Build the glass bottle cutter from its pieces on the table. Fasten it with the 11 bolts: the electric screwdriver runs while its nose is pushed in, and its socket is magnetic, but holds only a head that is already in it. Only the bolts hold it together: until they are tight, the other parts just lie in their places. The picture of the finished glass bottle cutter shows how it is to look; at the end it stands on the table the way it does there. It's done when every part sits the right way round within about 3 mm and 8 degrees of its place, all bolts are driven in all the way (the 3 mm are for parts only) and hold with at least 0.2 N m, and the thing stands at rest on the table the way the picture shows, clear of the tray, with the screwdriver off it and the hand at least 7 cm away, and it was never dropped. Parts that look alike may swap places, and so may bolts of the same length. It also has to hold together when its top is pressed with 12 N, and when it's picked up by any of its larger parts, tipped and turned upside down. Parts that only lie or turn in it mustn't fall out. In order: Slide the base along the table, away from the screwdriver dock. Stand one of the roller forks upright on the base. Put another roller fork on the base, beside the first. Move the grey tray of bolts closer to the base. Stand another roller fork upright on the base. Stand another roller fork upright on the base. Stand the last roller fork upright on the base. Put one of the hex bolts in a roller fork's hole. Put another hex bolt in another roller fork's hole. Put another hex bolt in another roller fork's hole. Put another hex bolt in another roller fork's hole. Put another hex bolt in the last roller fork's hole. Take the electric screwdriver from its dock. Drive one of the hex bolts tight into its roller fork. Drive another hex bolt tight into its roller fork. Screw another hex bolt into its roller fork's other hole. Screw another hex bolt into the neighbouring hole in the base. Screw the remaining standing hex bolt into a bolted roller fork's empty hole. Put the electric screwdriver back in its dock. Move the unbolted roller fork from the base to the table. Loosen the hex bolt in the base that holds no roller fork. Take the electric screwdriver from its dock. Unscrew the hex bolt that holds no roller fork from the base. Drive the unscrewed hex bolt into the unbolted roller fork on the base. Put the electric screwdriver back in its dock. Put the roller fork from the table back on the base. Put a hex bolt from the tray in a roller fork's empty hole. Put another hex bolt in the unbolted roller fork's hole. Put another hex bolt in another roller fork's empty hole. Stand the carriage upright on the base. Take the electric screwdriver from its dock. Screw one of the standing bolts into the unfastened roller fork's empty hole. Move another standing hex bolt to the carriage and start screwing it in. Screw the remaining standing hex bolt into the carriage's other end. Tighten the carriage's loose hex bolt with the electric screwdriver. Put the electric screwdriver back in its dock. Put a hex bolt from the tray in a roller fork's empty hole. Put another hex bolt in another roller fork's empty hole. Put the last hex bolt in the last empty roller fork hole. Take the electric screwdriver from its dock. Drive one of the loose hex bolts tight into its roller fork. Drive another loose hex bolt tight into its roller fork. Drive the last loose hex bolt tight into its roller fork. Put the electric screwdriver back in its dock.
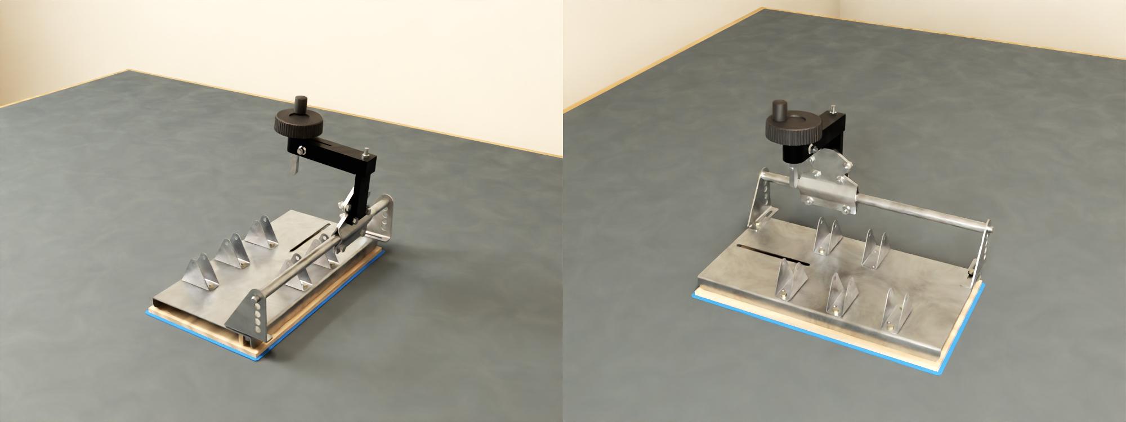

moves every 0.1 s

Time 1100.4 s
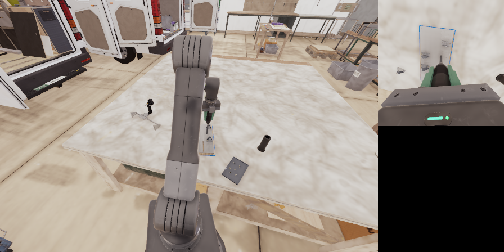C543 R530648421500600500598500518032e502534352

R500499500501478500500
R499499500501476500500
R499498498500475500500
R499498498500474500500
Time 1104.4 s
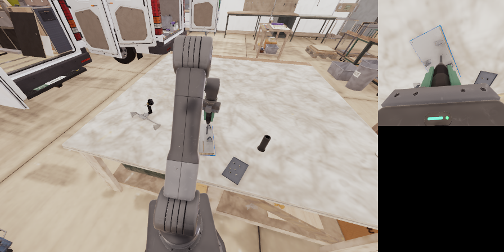C543 R530649421500600500593500463032e502534353

R500499500501500499500
hold
hold
hold
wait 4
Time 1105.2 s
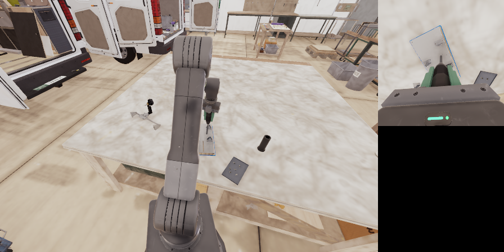C543 R530649421500600500593500463032e502534353

hold
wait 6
R500498500
R500497500
R500496500
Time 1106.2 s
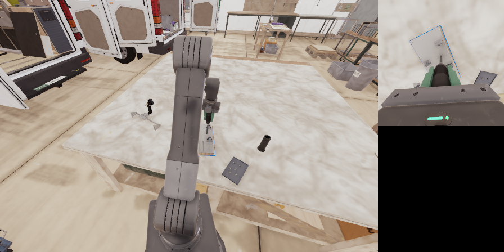C543 R530649421500600499593500463032e502534352

R500494500
R500493500
R500493500
R499494499500507500500
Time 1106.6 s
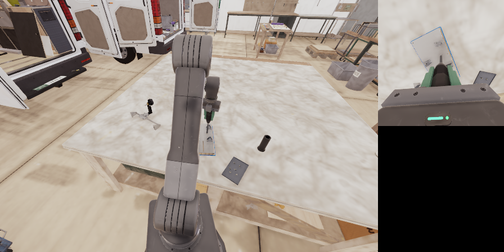C543 R530647421501600501592500462032e502533351

R500495498500527500500
R500497497500546500500
R500498497500555500500
R500499497499556500500
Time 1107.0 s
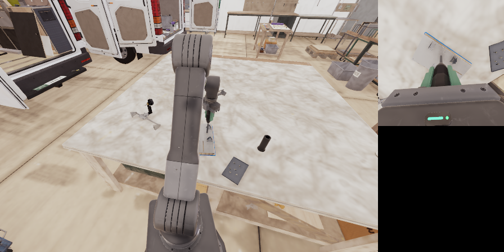C543 R530646421501600500549500413032e502533351

R501499497499556499500
R500498497500556499500
R499498497500556499500
R499498497500556500500
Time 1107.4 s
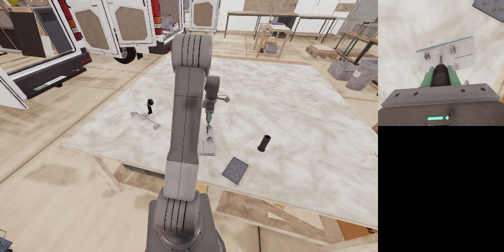C543 R530646420501600499469499405032e502533351

R499499498500556500500
R499498498500556500500
R498499498499556500500
R498499498500557499500
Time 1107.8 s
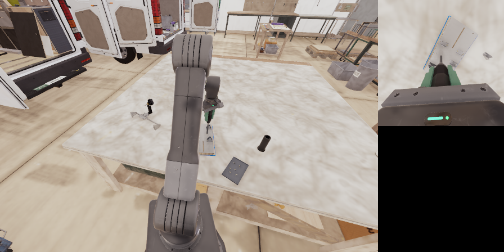C543 R530646419500600498409499459032e502533351

R498499498500557499500
R498498498500556500500
R499498499500556500500
R499498499500556500500
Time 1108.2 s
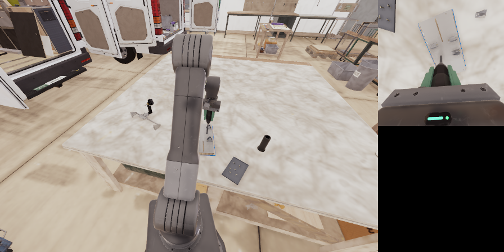C543 R530646419500600498405500530032e502533351

R499498499500556500500
R499498499500557499500
R499498499500557499500
R499498499500556500500
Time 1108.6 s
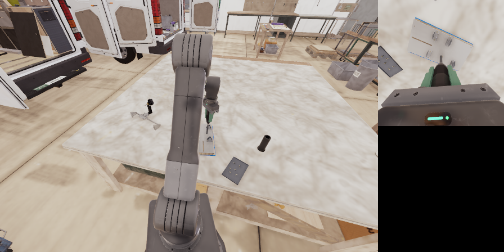C543 R529646419499600499458501591032e502533351

R499498500500556500500
R500498500500556499500
R500498500500556499500
R500498499500556500500
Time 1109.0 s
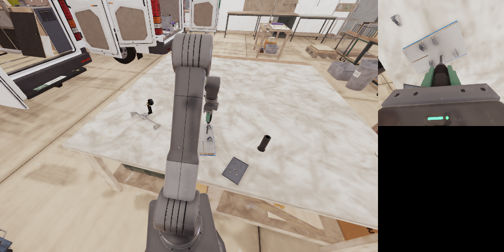C543 R529646419499600500538501592032e502532350

R500498499500557500500
R500498499500557499500
R500498499500556499500
R500498498500549500500
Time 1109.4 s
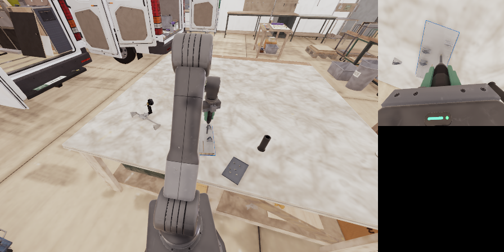C543 R530646419500600501597500525032e502532350

R500499498500529500500
R500499499
hold
R500498499500500500500
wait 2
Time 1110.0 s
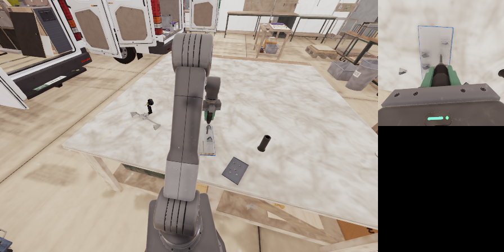C543 R530646419500600500600500509032e502532350

R499498499
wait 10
R500498500
R500499503
R500500504
R499501503
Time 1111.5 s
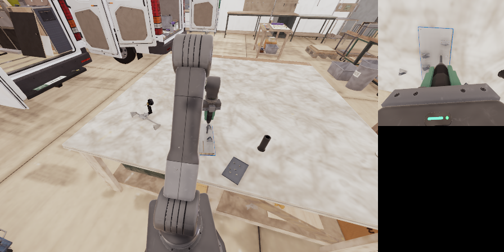C543 R530647421500600500600500509032e502533351

R498501500500498500500
R498501498500493500500
R499500498500487500500
R500499500500481500500
